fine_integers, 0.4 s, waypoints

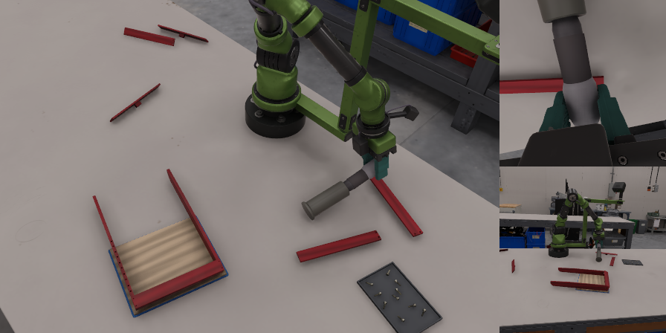R 11 343 77, -15 15 -98, -27 -96 -11, 35. Camera 744 731 910, -45 -51 -73, -75 67 0
1115,34318,7665,-29733,3987,2519,3514

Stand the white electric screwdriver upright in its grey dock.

6651,33238,14757,-27807,4306,9388,0
